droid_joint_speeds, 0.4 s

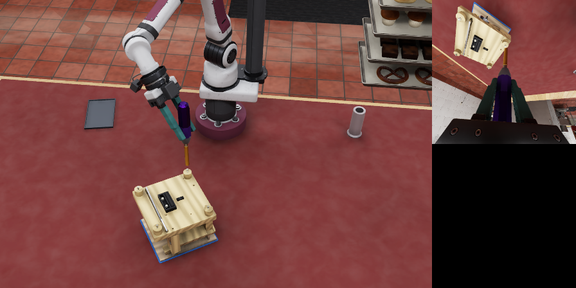R joints 30 7 108 14 82 -128, 358 -45 290, 28 49 -82, -87 50 0, 29. Camera 1340 169 1224, -71 -10 -70, -13 99 -1

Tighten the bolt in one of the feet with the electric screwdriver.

[-0.01, 0.04, 0.01, 0.03, -0.05, -0.01, 1.00]
